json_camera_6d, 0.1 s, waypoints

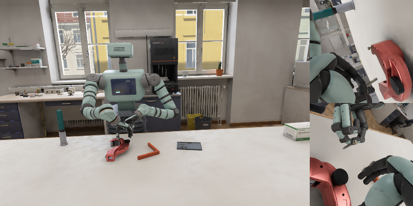R -183 204 1087, 3 98 21, 84 -14 53, 56, tips 13 5 104, 18 73 105, 3 74 105. L -169 174 1158, 5 68 -73, 100 2 9, 0, tips 15 -35 90, 16 -46 91, 6 -37 57. Base. Camera 515, -3 -97 -22
{"right": {"position": [-0.183, 0.204, 1.087], "rotation": [-0.549, -0.164, 0.820, 0.835, -0.142, 0.531], "gripper": 0.056, "thumb": [0.013, 0.005, 0.104], "index": [0.018, 0.073, 0.105], "middle": [0.003, 0.074, 0.105]}, "left": {"position": [-0.169, 0.174, 1.158], "rotation": [-0.076, 0.729, 0.680, 0.996, 0.024, 0.086], "gripper": 0.000, "thumb": [0.015, -0.035, 0.090], "index": [0.016, -0.046, 0.091], "middle": [0.006, -0.037, 0.057]}, "base": [0.000, 0.000, 0.000]}

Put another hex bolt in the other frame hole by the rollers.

{"right": {"position": [-0.182, 0.204, 1.087], "rotation": [-0.541, -0.170, 0.824, 0.841, -0.141, 0.523], "gripper": 0.055, "thumb": [0.013, 0.006, 0.104], "index": [0.018, 0.073, 0.105], "middle": [0.003, 0.074, 0.105]}, "left": {"position": [-0.197, 0.176, 1.145], "rotation": [0.005, 0.813, 0.582, 0.998, -0.044, 0.053], "gripper": 0.000, "thumb": [0.016, -0.036, 0.089], "index": [0.016, -0.045, 0.090], "middle": [0.006, -0.037, 0.056]}, "base": [0.000, -0.001, 0.000]}
